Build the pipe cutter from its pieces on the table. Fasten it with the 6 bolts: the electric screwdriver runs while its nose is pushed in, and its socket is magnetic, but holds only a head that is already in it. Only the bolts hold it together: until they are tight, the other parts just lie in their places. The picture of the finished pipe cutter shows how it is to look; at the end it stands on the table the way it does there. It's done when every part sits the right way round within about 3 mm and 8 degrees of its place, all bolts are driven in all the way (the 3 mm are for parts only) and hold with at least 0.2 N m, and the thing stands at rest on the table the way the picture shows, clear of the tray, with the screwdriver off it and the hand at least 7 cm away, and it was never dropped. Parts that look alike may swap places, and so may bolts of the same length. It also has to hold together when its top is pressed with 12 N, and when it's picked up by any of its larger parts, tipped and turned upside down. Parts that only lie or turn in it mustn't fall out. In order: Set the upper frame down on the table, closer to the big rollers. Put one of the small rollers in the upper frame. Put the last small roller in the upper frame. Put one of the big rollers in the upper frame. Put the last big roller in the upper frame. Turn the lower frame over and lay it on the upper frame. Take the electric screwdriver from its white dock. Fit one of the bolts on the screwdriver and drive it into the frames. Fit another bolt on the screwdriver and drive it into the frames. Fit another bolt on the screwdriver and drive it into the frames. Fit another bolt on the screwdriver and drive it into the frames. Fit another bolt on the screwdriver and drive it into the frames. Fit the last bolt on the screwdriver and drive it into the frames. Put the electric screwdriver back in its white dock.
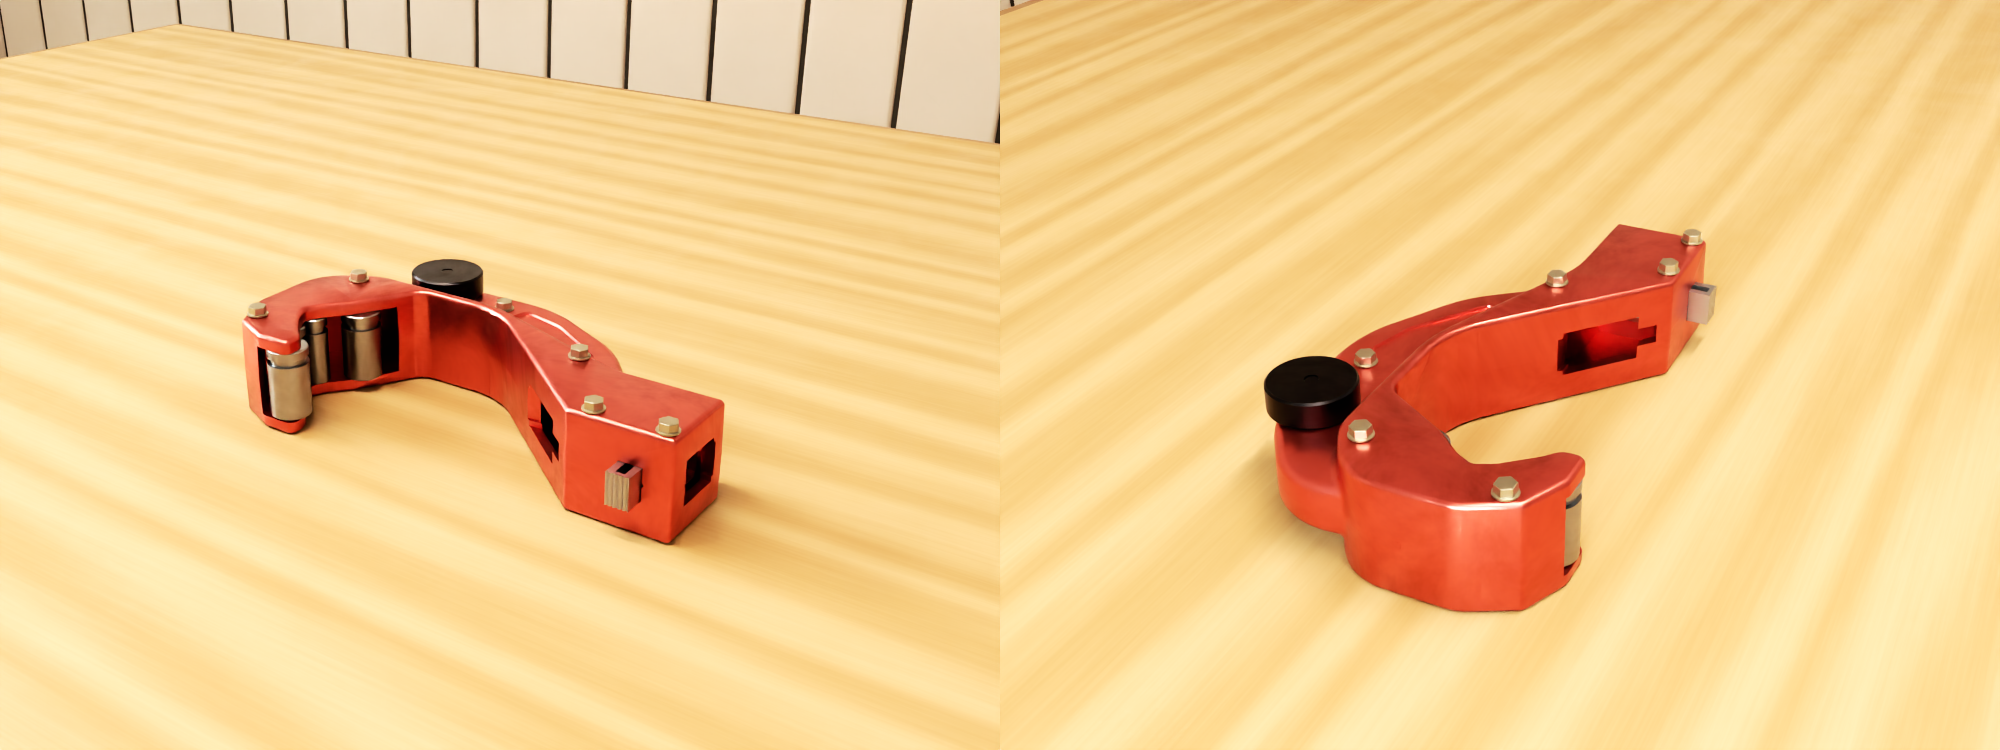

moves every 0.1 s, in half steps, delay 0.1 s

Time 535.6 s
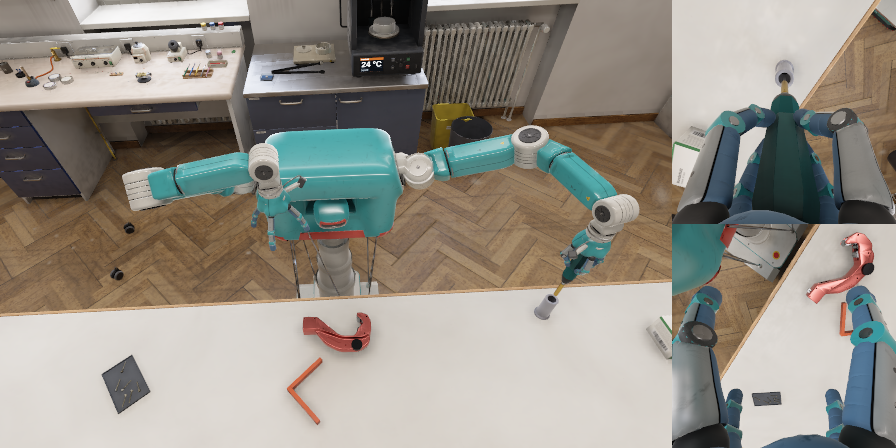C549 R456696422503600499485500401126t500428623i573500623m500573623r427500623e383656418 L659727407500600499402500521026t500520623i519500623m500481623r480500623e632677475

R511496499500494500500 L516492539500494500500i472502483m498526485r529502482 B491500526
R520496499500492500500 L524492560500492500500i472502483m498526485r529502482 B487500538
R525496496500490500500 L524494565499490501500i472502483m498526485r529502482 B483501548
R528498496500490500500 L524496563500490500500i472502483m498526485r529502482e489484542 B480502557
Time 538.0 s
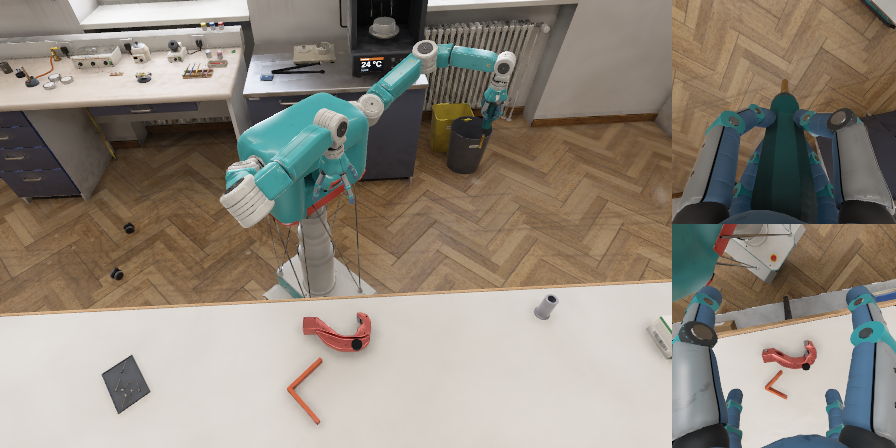C549 R491696461502600502559500419126t500428623i573500623m500573623r427500623e441655408 L646727592500600500415499448025t500520622i519500623m500481623r480500623e577676618

R503496506500496500500 L484494529500496500500i472502483m498527484r529502482 B444512525
L489496512i472502483m498527484r529502482 B445511525
R500500494 L493496502500498500500i472502483m498527484r529502482 B450510525
R498498496 L494494500i472502483m498527484r529502482 B459509526
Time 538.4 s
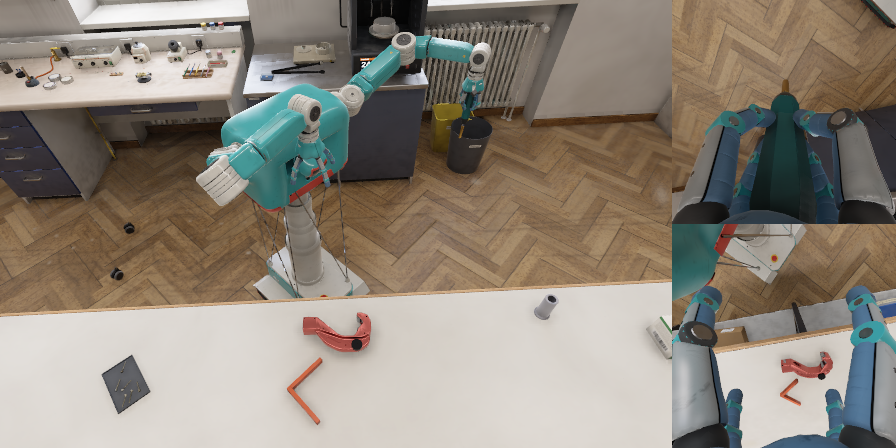C549 R474696478503600502560500420126t500428623i573500623m500573623r427500623e426655424 L627727613500600500416500446025t500520622i519500623m500481623r480500623e559675636

R498498496 Li472502483m498527484r529502482 B472509526
R500498494 L500494494i472502483m498527484r529502482 B486509525
R501498490 L504496487t500481490i472502483m498527484r529502482 B495509519
R491498492500504500500 L511496470500504500500i472502483m498527484r529502482 B499508499
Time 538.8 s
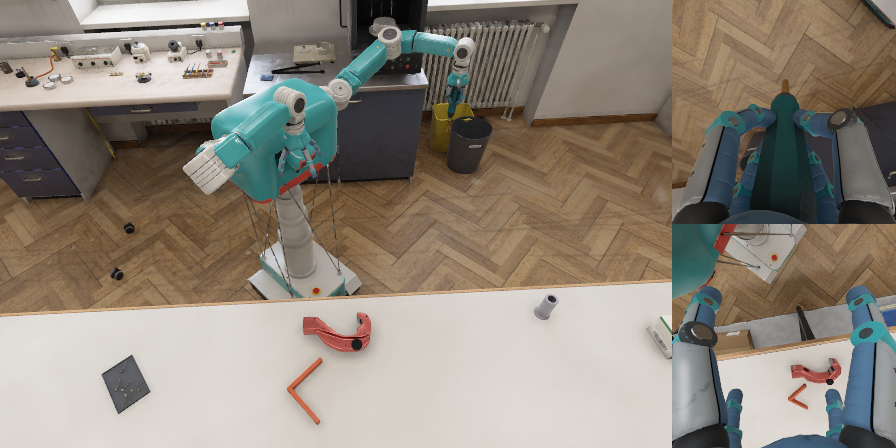C549 R466696487503600501561499421126t500428623i573500623m500573623r427500623e419656432 L616726625501600499417500444025t500520622i519500623m500481623r480500623e548674647

R470496489500510500500 L519492434500510500500i472502483m498527484r529502482 B500509479
R460496488500514500500e456494492 L527490408500514500500i472502483m498527484r529502482 B500509462
R461498486500516500500 L529496399500516500500i472502483m498527484r529502482 B499508449
R465498487500514500500 L521496408500514500500i472502483m498527484r529502482 B499507440
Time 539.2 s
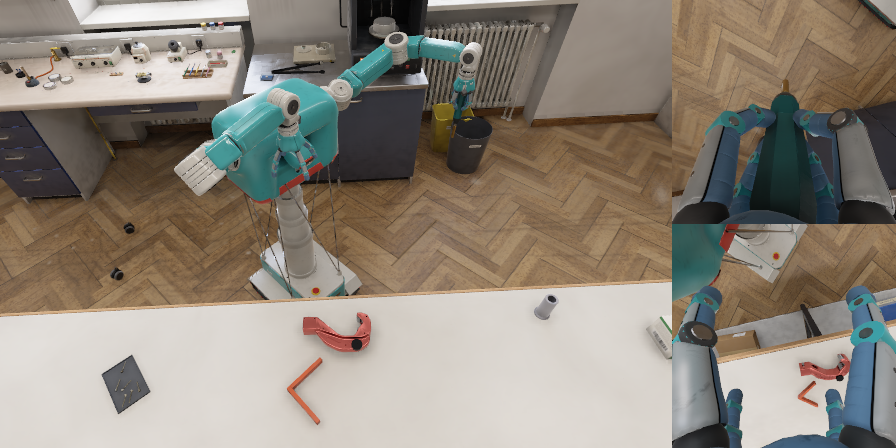C549 R459696485503600501553500415126t500428623i573500623m500573623r427500623e408655432 L623726606500600499412500453025t500520622i519500623m500481623r480500623e558679637

R469496493500510500500 L508494426500512500500i472502483m498527484r529502482e528510455 B500505435
R474496496500506500500 L499492450500508500500i472502483m498527484r529502482 B501503433
R480498495500506500500 L495494463499504499500i472502483m498527484r529502482 B501501428
R481498497 L491496468499504499500i472502483m498527484r529502482 B501499423
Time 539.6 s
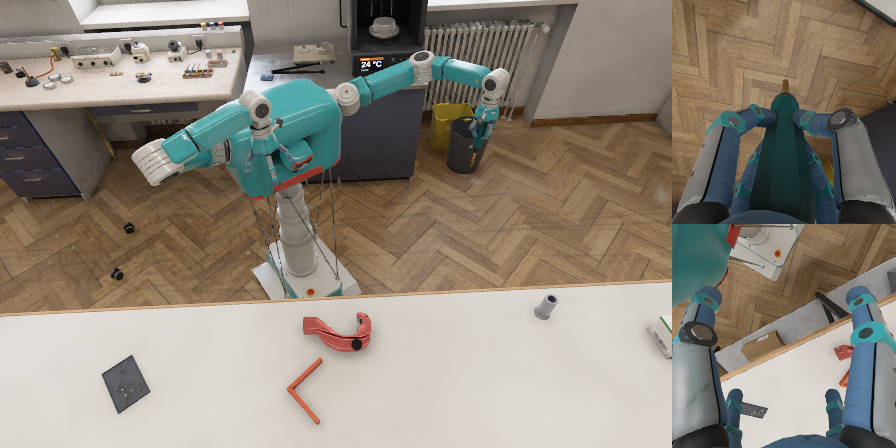C549 R440696482503600500528499404126t500428623i573500623m500573623r427500623e380655442 L631726555500600499402500478025t500520622i519500623m500481623r480500623e578682604

R480496498500504500500 L487494469500504500500i472502483m498527484r529502482 B502497421
R482498499 L488492478500504500500i472502483m498527484r529502482 B502495422
R489498498 L488494489i472502483m498527483r529502481 B502493423
R493496499 L490496502i472502483m498527483r529502482 B502490427
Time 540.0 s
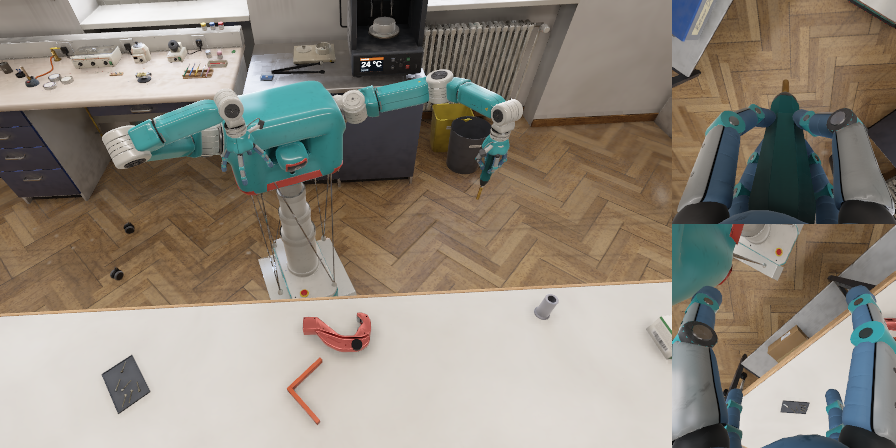C549 R422696485503600500503500400126t500428623i573500623m500573623r427500623e354655461 L625726507500600499400500504025t500520622i519500623m500481623r480500623e588683569

R494496497500498500500 L495494514500496500500i472502483m498527483r529502482 B502488435
R498498493500496500500 L500494527500494500500i472502483m498527484r529502482 B501486443
R504496493500494500500 L505494539500494500500i472502483m498527484r529502482 B500483452
R507496493500492500500 L511494548500492500500i472502483m498527483r529502482 B499481462
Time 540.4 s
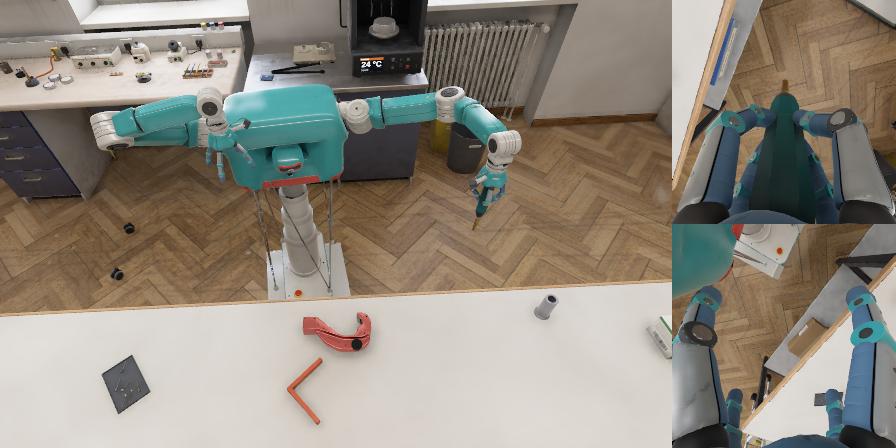C549 R409696489503600499483500401126t500428623i573500623m500573623r427500623e337656481 L612727471500600499403500523025t500520622i519500623m500481623r480500623e590682540

R510498492500492500500 L514494550500492500500i472502483m498527483r529502482 B499480471
R510498492500492500500 L515494549500492500500i472502483m498527483r529502482 B498478478
R508496491500492500500 L516494547500492500500i472502483m498527483r529502482 B498477489
R513496495500492500500 L518492549500492500500i472502483m498527483r529502482
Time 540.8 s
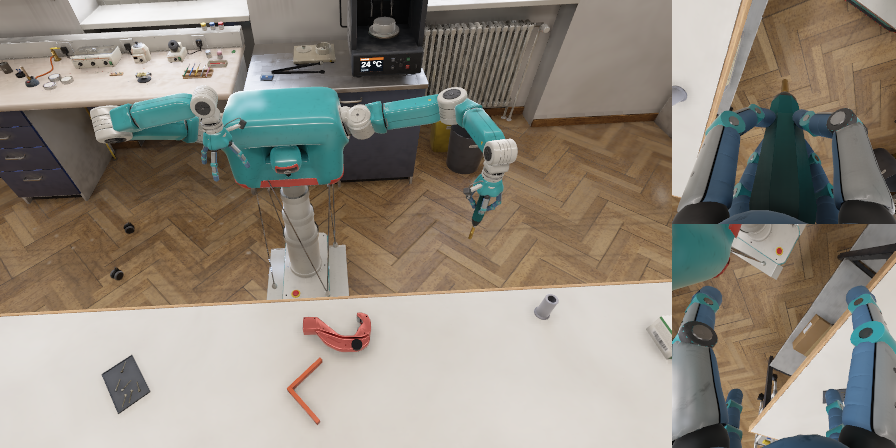C549 R406696489503600499481500402126t500428623i573500623m500573623r427500623e334657488 L608727466500600500403500526025t500520622i519500623m500481623r480500623e590679536

R511496497499494501500 L513494539500494500500i472502483m498527483r529501482
R506498497499496501500 L508494527i472502483m498527483r529501482
R503498497 L505494515500498500500i472501483m498527483r529501482
L502494507t500482490i472501483m498527483r529501482
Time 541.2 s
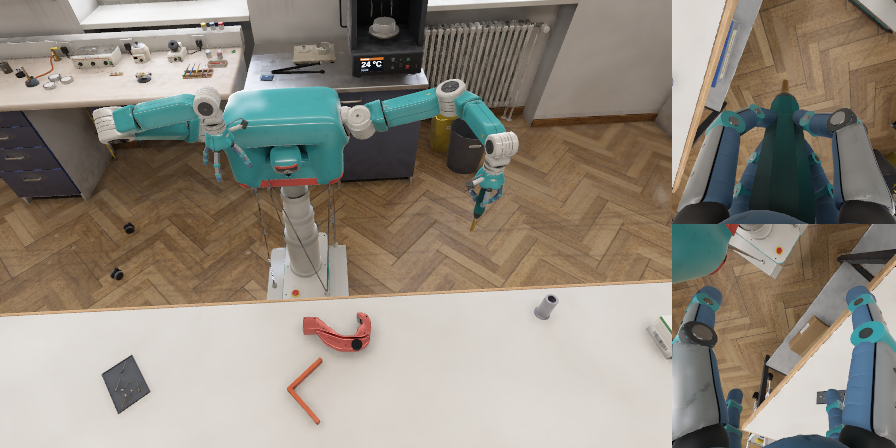C549 R408696489502600499485500401126t500428623i573500623m500573623r427500623e336657487 L611727473500600500403500522025t500520622i519500623m500481623r480500623e590676542

R500496503499498499500 L502494507i472501483m498527483r529501482
R502496504 L502494510i472501483m498527483r529501482
L502494507500498500500i472501483m498527483r529501482
L500494503i472501483m498527483r529501482
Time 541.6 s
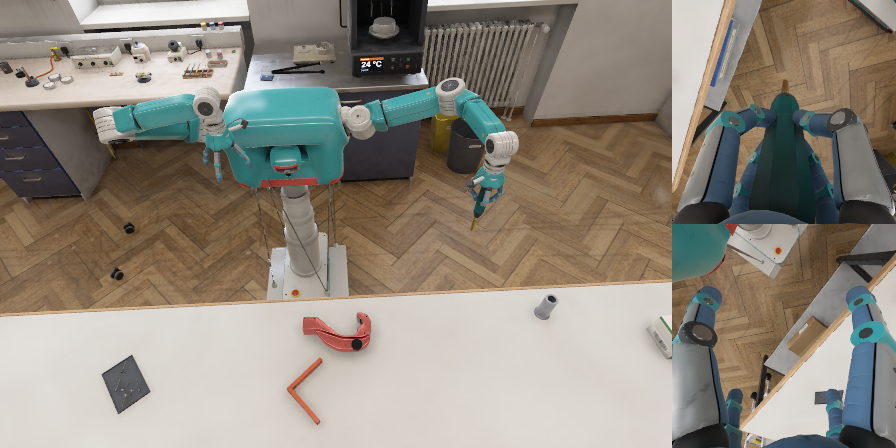C549 R408696489503600499485499401126t500428623i573500623m500573623r427500623e336657487 L611727474500600500402500522025t500520622i519500623m500481623r480500623e590675543

Li472501483m498527483r529501482
Li472501483m498527483r529501482 B500500500
Li472501483m498527483r529501482
Li472501483m498527483r529501482 B504500500
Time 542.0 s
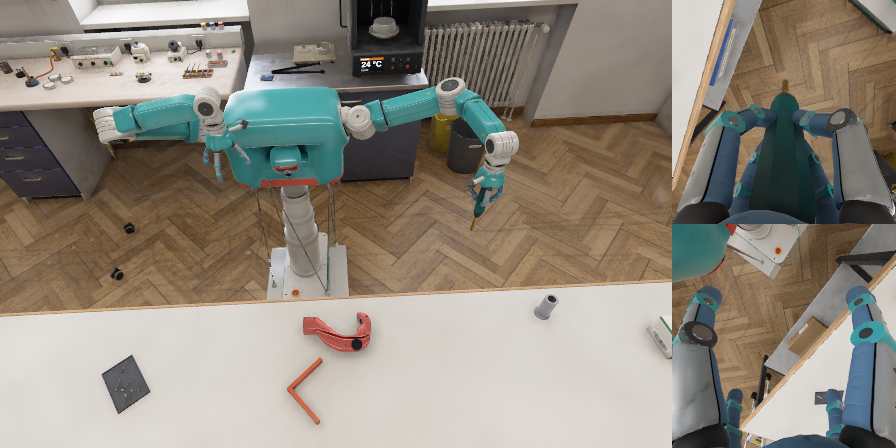C549 R408696489503600499485499401126t500428623i573500623m500573623r427500623e336657487 L611727474500600500402500521025t500520622i519500623m500481623r480500623e590675543

Li472501483m498527483r529501482 B513500500
R500500497 L500496500i472501483m498527483r529501482 B524500503
R501500493500498500500 L503496503i472501483m498527483r529501482 B535500507
R505498491 L506496508500498500500i472501483m498527483r529501482 B546501508
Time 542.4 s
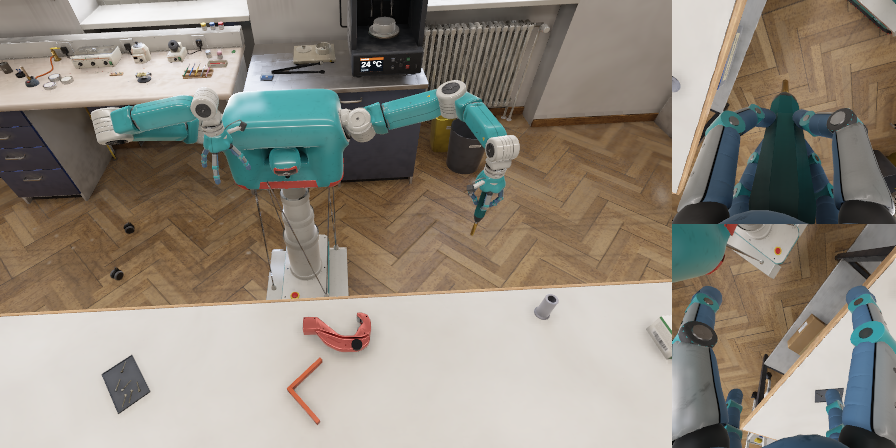C549 R407696484503600498484499401126t500428623i573500623m500573623r427500623e335657483 L610726467500600499403500523025t500520622i519500623m500481623r480500623e590675535

R505496494 L506496508i472501483m498527483r529501482 B554501508
R503498497 L504494504i472501483m498527483r529501482 B559502508
Li472501483m498527483r529501482 B563502507
Li472501483m498527483r529501482 B565502505
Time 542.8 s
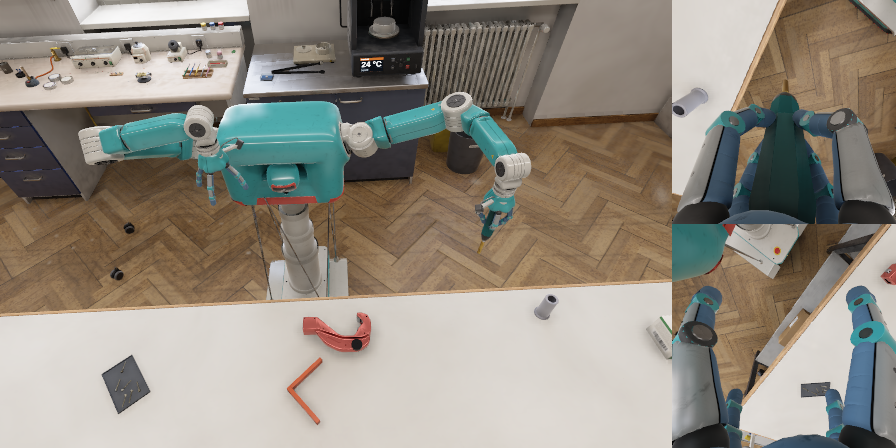C549 R409696460503600498485499401126t500428623i573500623m500573623r427500623e336657460 L612727446500600499402500522025t500520622i519500623m500481623r480500623e590674515

R499496504 L499494499i472501483m498527483r529501482 B563503504
L498494496i472501483m498527483r529501482 B558503504
R498496509 L497492497i472501483m498527483r529501482 B551503500
R496496510500502500500 L495492493500502500500i472501483m498527483r529501482 B542503496
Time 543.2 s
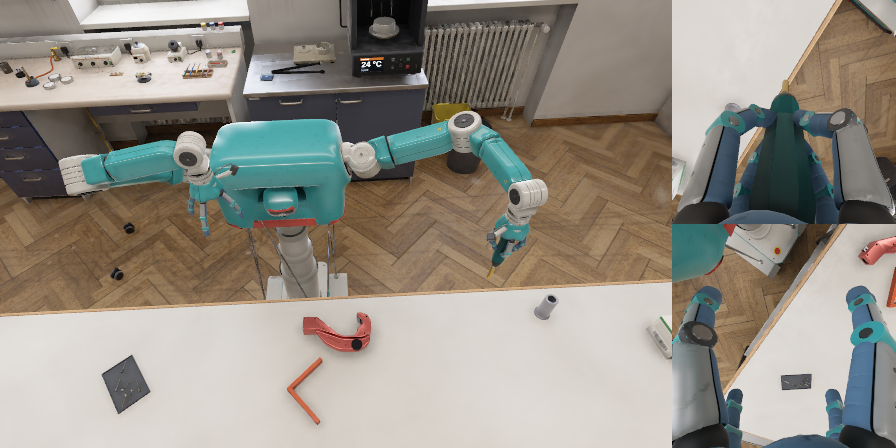C549 R410696432503600499486499401126t500428623i573500623m500573623r427500623e338657431 L613727421500600500402500520025t500520622i519500623m500481623r480500623e590675490

R495496509 L494494492500504500500i472501483m498527483r529501482 B531503495
R496498507500502500500 L494494492i472501483m498527483r529501482 B519503494
R496496510 L496494499i472501483m498527483r529501482
L497492503i472501483m498527483r529501482
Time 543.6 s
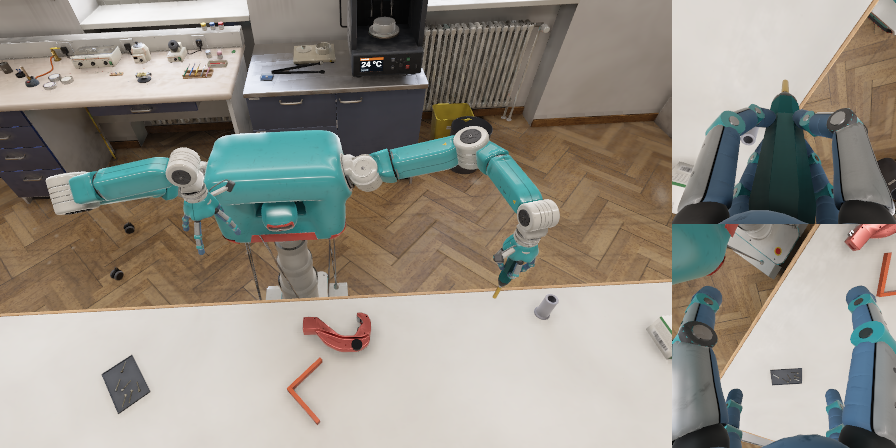C549 R410696419503600499485499401126t500428623i573500623m500573623r427500623e338657418 L613727404500600500402500522025t500520622i519500623m500481623r480500623e591676474

R497496506 L498492509i472501483m498527483r529501482
R501498499 L502494510i472501483m498527483r529501482
L503496508i472501483m498527483r529501482
R503498500500498500500 L502496507500498500500i472501483m498527483r529501482
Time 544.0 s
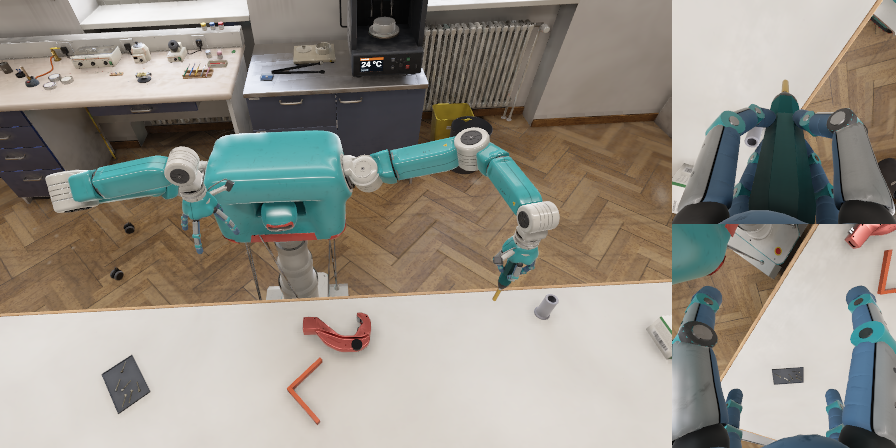C549 R409696420503600499484499401126t500428623i573500623m500573623r427500623e337657418 L613727404500600500403500523025t500520622i519500623m500481623r480500623e591676473

Li472501483m498527483r529501482
L500494506t500482491i472501483m498527483r529501482
Li472501483m498527483r529501482
Li472501483m498527483r529501482
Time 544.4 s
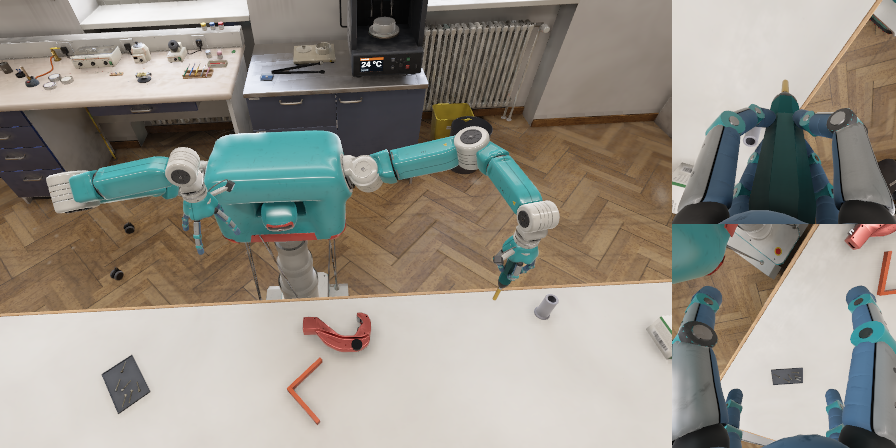C549 R410696420503600499485499401126t500428623i573500623m500573623r427500623e338657418 L613727404500600499402500522025t500520622i519500623m500481623r480500623e591675473

Li472501483m498527483r529501482 B500500500
Li472501483m498527483r529501482
Li472501483m498527483r529501482
Li472501483m498527483r529501482
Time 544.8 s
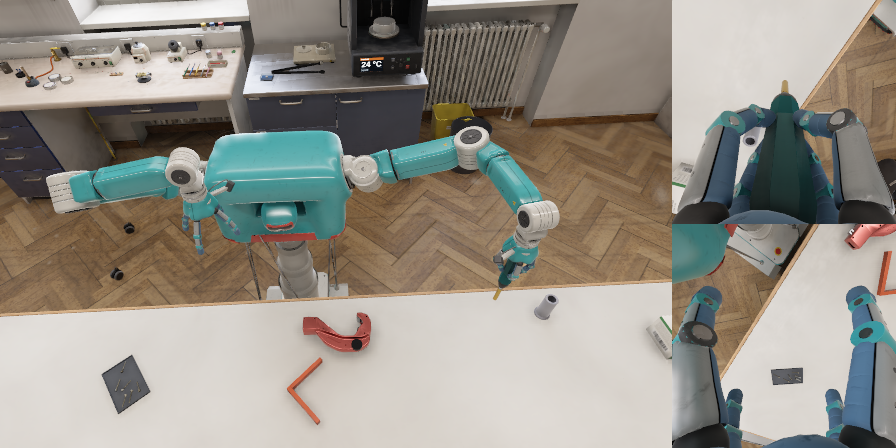C549 R410696420503600499485499401126t500428623i573500623m500573623r427500623e337657418 L613727404500600500402500522025t500520623i519500623m500481623r480500623e591675473

Li472501483m498527483r529501482
Li472501483m498527483r529501482
Lm498527483
Lm498527483
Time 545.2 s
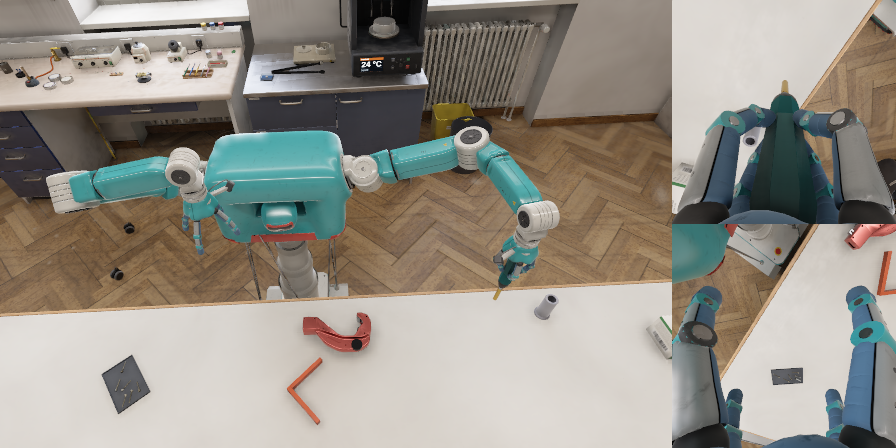C549 R410696420503600499485499401126t500428623i573500623m500573623r427500623e337657418 L613727404500600500402500522025t500520623i519500623m500481623r480500623e591675473

Lm498528483
Lm498528483
Lm498528483
Lm498527483
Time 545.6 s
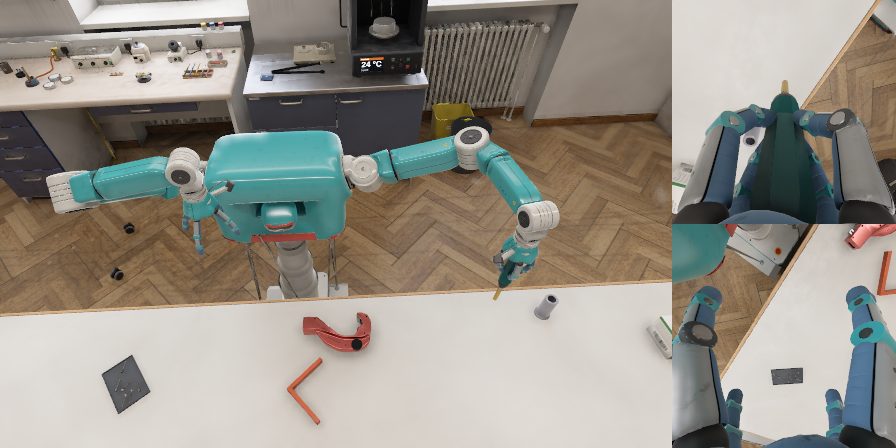C549 R410696420503600499485499401126t500428623i573500623m500573623r427500623e337657418 L613727404500600500402500522025t500520623i519500623m500481623r480500623e591675473

Lm498528483
Lm498528483
Lm498528483
Lm498528483
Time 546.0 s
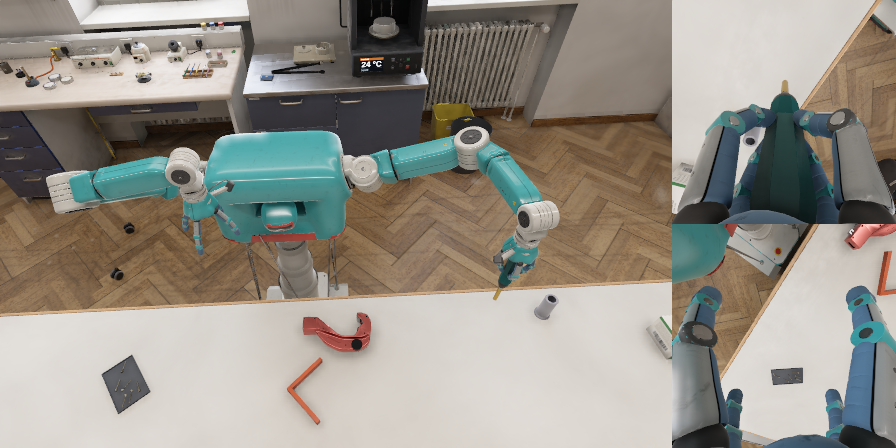C549 R410696420503600499485499401126t500428623i573500623m500573623r427500623e337657418 L613727404500600500402500522025t500520623i519500623m500481623r480500623e591675473

Lm498528483
Lm498528483
Lm498528483
Lm498528483
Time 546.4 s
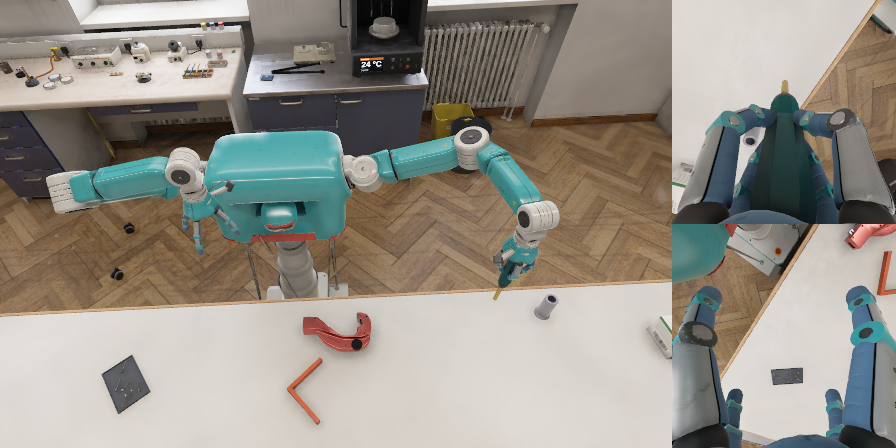C549 R410696420503600499485499401126t500428623i573500623m500573623r427500623e337657418 L613727404500600500402500522025t500520623i519500623m500481623r480500623e591675473

Lm498528483
Lm498528483
Lm498528483
Lm498528483
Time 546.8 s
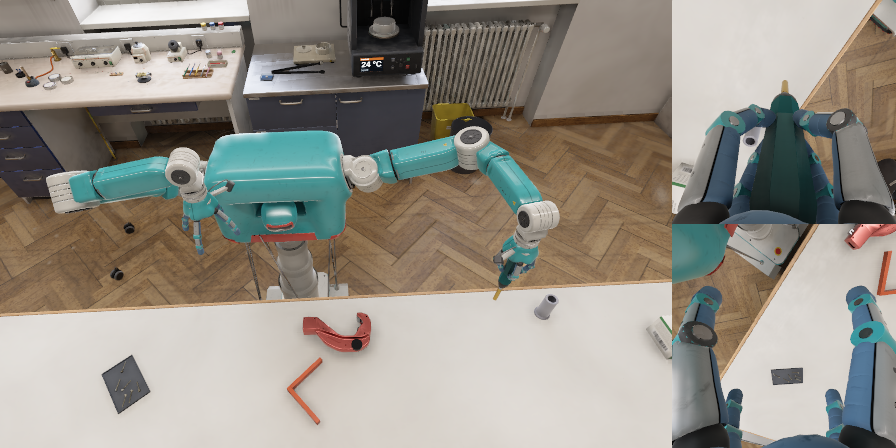C549 R410696420503600499485499401126t500428623i573500623m500573623r427500623e337657418 L613727404500600500402500522025t500520623i519500623m500481623r480500623e591675473

Lm498528483
Lm498528483
Lm498528483
Lm498528483
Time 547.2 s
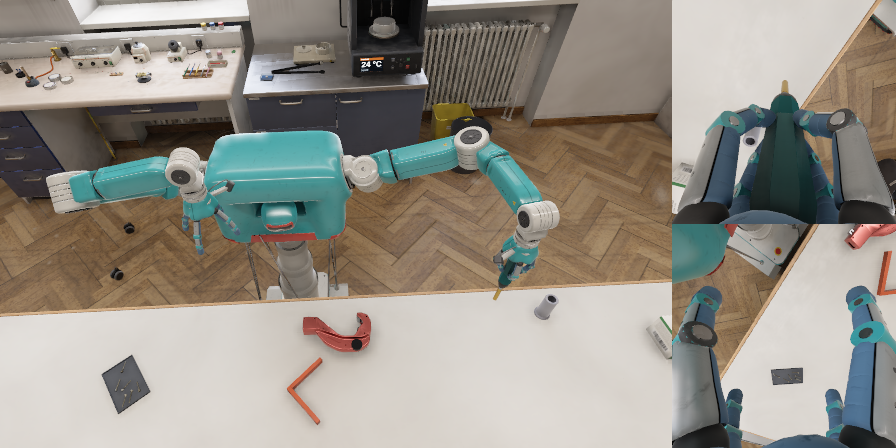C549 R410696420503600499485499401126t500428623i573500623m500573623r427500623e337657418 L613727404500600500402500522025t500520623i519500623m500481623r480500623e591675473

Lm498528483
R499498501i499500500m500499500r501500500 L499494501m498528483
R491506495500508500500t500501500 L486492501500494500500m498528483
R482516487500518500500t500503500i497500500m500497500r503500500 L472490499500484500500m498528483
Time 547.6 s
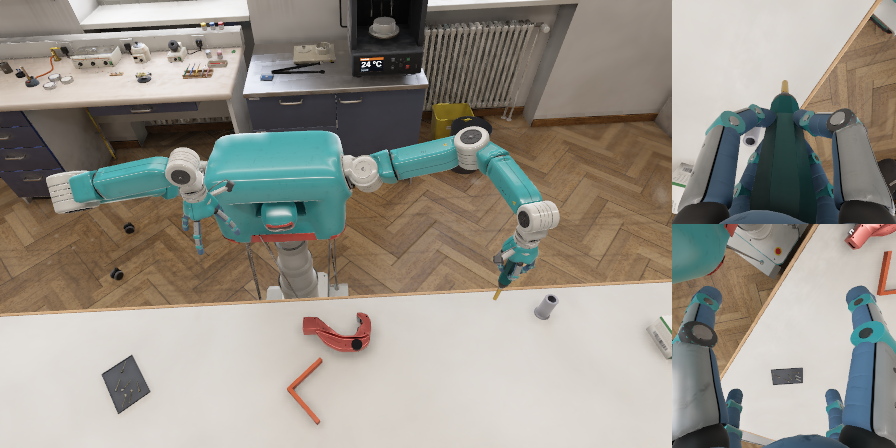C549 R410696420503600499485499401126t500428623i573500623m500573623r427500623e337657418 L613727404500600500402500522025t500520623i519500623m500481623r480500623e591675473

R469528477500530500500t500504501i495500502m500494502r505500502 L450488495500474500500m498528483
R460540467501540499500t500508502i488500503m500487503r512500503 L432486495500464500500m498528483
R450548457501548499500t500512503i482500504m500481504r518500504 L415484493500456500500m498528483
R444552452501554501500t500509502i487500503m500486503r514500503 L405482492500452500500m498528483
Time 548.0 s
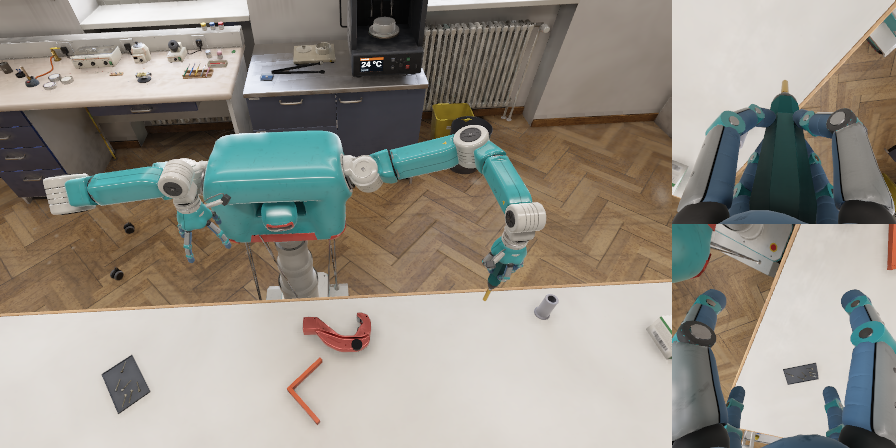C549 R404703415503600499465500406121t500432624i567500625m500567624r433500625e331661420 L603726403500600500400500504025t500520623i519500623m500481623r480500623e591674475

R444556452501558501500t500508501i488500501m500488501r512500501 L400482491500450500500m498528483
R445558453500558500500t500503500i495500500m500495500r505500500e462526527 L402482492500448500500m498528483
R445560453500558500500t500504499i493500499m500494499r506500499 L398482494500448500500m498528483
R444560452500558500500t500504499i496500499r504500499 L396480495500448500500m498528482
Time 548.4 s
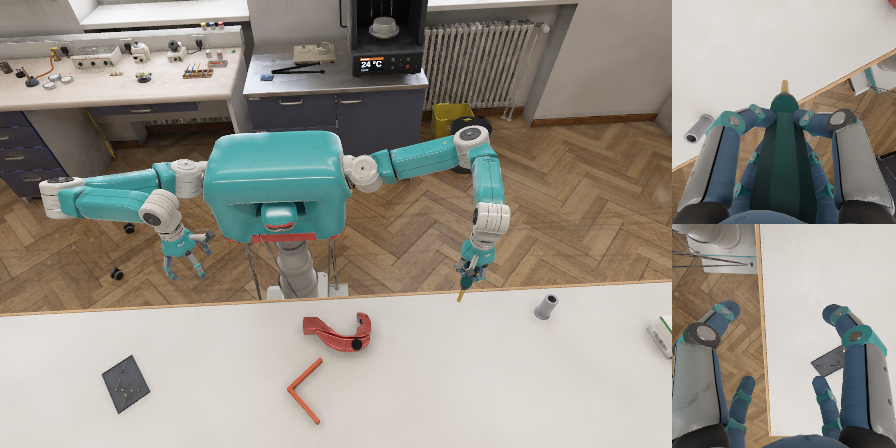C549 R392715404502600499429501429094t500443626i552500627m500551627r449500627e322668426 L582724401500600500406500467025t500520623i519500623m500481623r480500623e591674473

R444560452500558500500t500507499i493500498m500493498r507500498 L398484494500448500500m498528482
R444558452500558500500t500507499i495500498m500494498r506500498 L398486491499448501500m498528482
R444556452501558501500t500510498i491500497m500490497r510500497 L398488491499448501500m498528483
R444556452501558501500t500500498i506500498m500507498r494500498 L398488491500448500500m498528483e488510430
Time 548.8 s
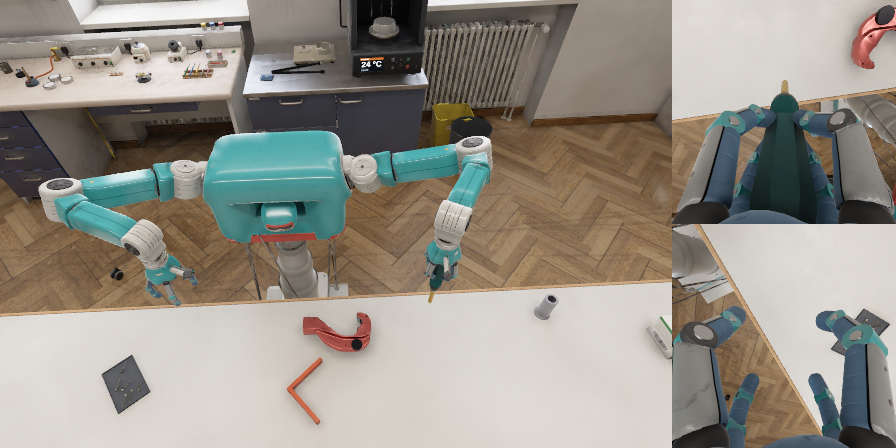C549 R380729393502600499406501467081t500450625i544500626m500544625r456500625e316675430 L559721399500600499425500434025t500520623i519500623m500481623r480500623e591677464

R444556452500558500500 L402486489501448501500m498528483
R441556452500558500500t500499499i505500499m500506499r494500499 L405486489500448500500m498528482
R441558452500558500500t500501500i502500500m500502500 L403484490500448500500m498528482
R442558450499558501500t500504500i498500500m500497500r503500500 L400480491500448500500m498528483
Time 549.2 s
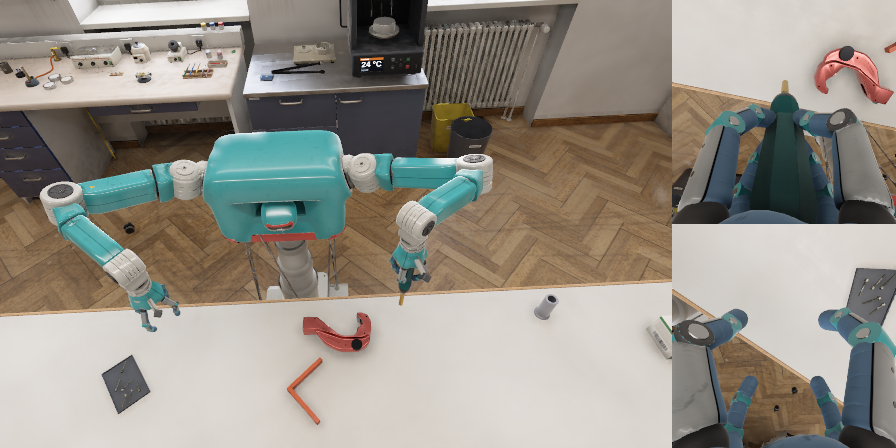C549 R368742382501600500401501510084t500451623i548500624m500548623r452500623e314680431 L538720397500600500455500411025t500520623i519500623m500481623r480500623e587680448

R442556450499558501500t500503500i496500500m500496500r504500500e502518491 L399480489499448501500m498528483
R441556452500558500500t500507500i490500499m500490499r510500499 L400480491499448501500m498528482e445488423
R443554453500558500500t500511499i484500498m500484498r515500498 L400482491501448501500m498528482
R444558455499558501500t500511499i485500498m500485498r515500498 L400484491500448500500m498528482
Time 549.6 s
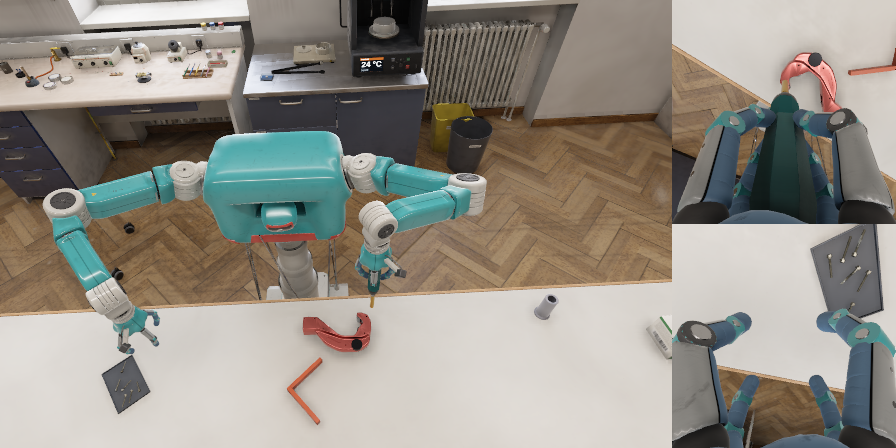C549 R355756371501600500415501552075t500455623i544500623m500544623r457500623e314685429 L516717394500600499492500400025t500520623i519500623m500481623r480500623e577679430

R445562453499556501500t500513498i484500497m500484497r515500497 L402486492500448500500m498528482
R447558452499556501500t500510499m500489498r511500498 L405484492499450501500m498528482
R451552456500552500500t500498501i506500502m500506502r494500502 L412484493500454500500m498528482
R454546461500546500500t500495502i508500503m500509503r492500503 L419486494500458500500m498528482
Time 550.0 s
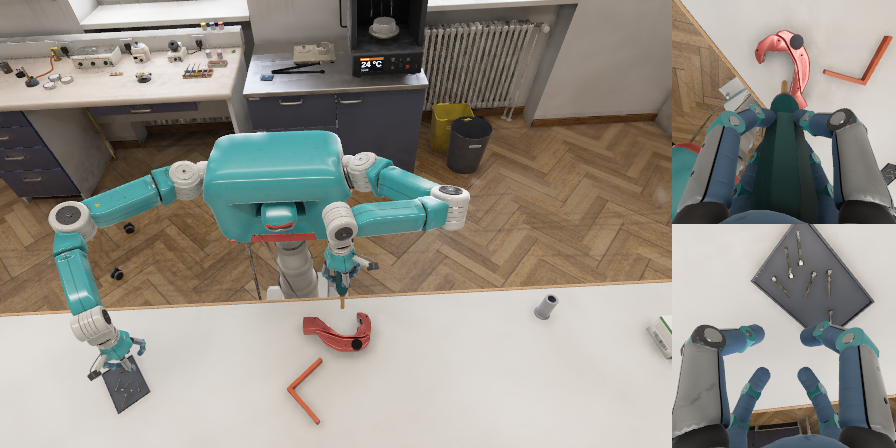C549 R343769360500600500445500583043t500470621i526500621m500526620r474500620e317693424 L494715392500600500529500404025t500520623i519500623m500481623r480500623e561676416

R466534472499536501500 L438488497499468501500m498528482
R479522481499526501500 L460490499499478501500m498528482
R490508491 L482492502500488500500m498528482
R496500499499504501500r499500500 L493494502m498528482
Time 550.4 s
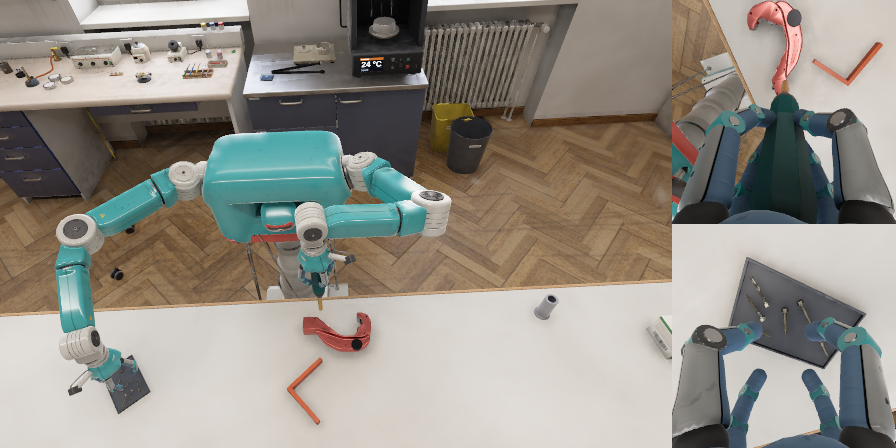C549 R335778353500600500470500595056t500465623i534500623m500534623r466500623e320699419 L480713391500600500552500414025t500520623i519500623m500481623r480500623e550673409

Lm498528482
Lm498528482
Lm498528482
Lm498528482
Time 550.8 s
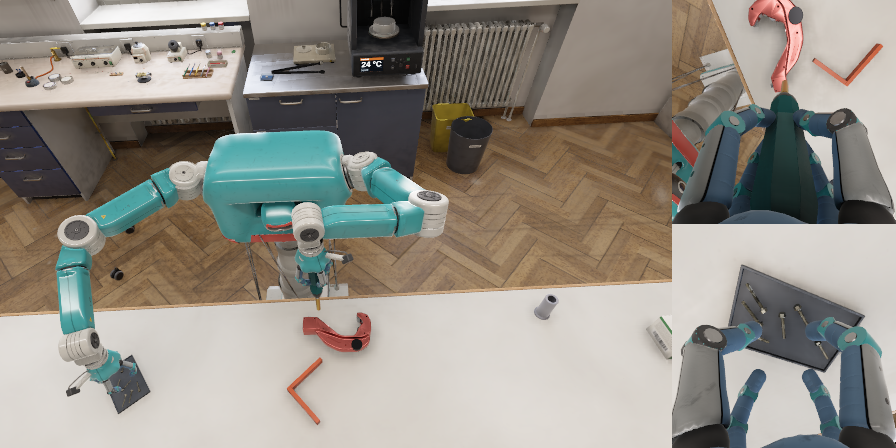C549 R334779353499600500472500596056t500465623i534500624m500535623r466500623e320699419 L480713391500600500553500415025t500520623i519500623m500481623r480500623e548673409

Lm498528482
Lm498528482
Lm498528482
Lm498528482
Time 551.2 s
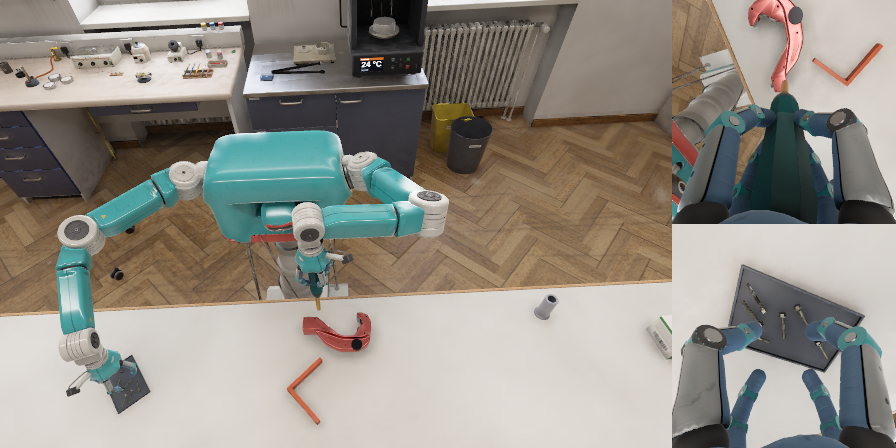C549 R334778353499600500472500596056t500465623i534500624m500535623r466500623e320699419 L480713391500600500553500415025t500520623i519500623m500481623r480500623e549673409

Lm499528482
Lm499528482
Lm499528482
Lm499528482
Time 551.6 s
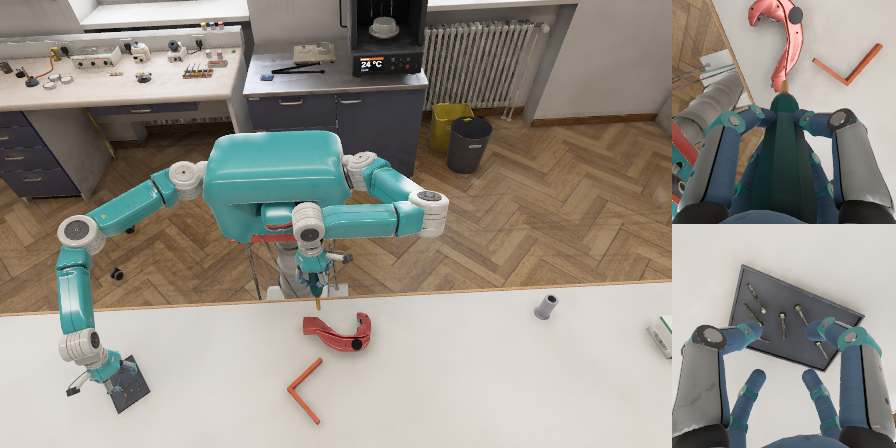C549 R335778353499600500472500596056t500465623i534500624m500535623r466500623e320699419 L480713391500600500553500415025t500520623i519500623m500481623r480500623e549673409

Lm499528482
Lm499528482
Lm499528482
Lm499528482
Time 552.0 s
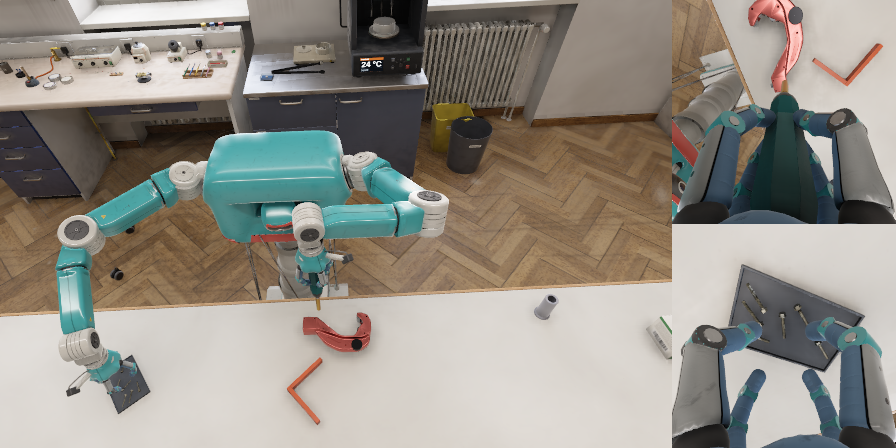C549 R335778353499600500472500596056t500465623i534500624m500535623r466500623e320699419 L480713391500600500553500415025t500520623i519500623m500481623r480500623e549673409

Lm499528482
Lm499528482
Lm499528482
Lm499528482
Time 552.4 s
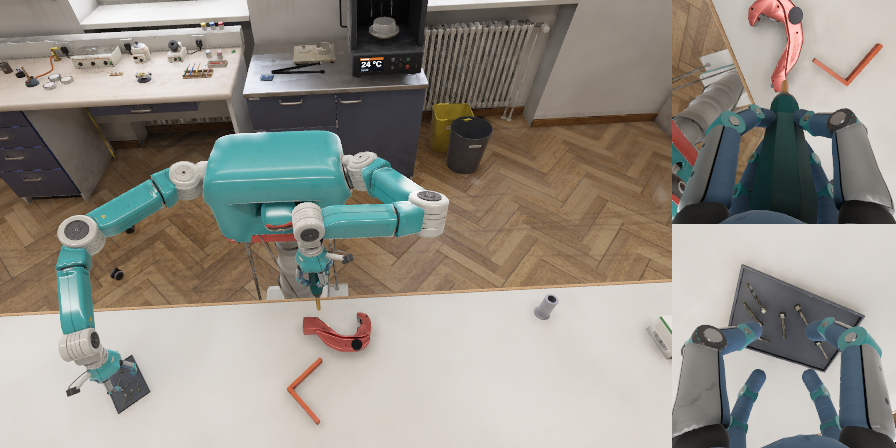C549 R335778353499600500472500596056t500465623i534500624m500535623r466500623e320699419 L480713391500600500553500415025t500520623i519500623m500481623r480500623e549673409

Lm499528482
Lm499528482
Lm499528482
Lm499528482
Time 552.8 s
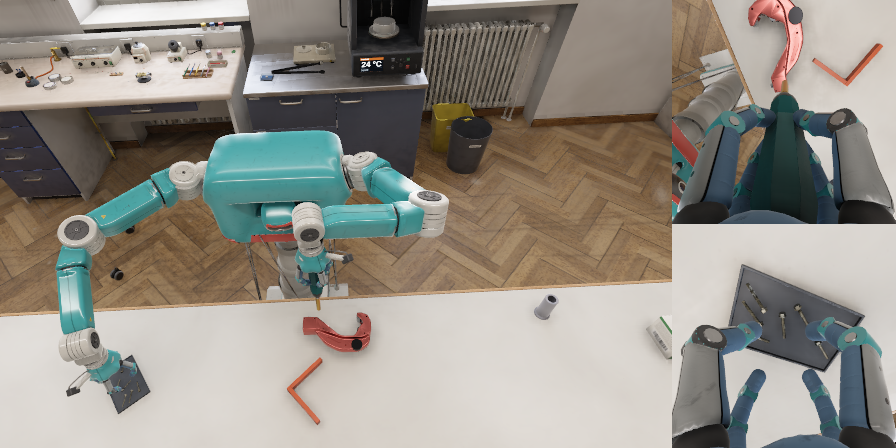C549 R335778353499600500472500596056t500465623i534500624m500535623r466500623e320699419 L480713391500600500553500415025t500520623i519500623m500481623r480500623e549673409

Lm499528482
Lm499528482
Rt500501500i498500500m500499500r501500500 Lm499528482
R500504500500498500500t500506500i494500500m500495500r505500500 Lm499528482
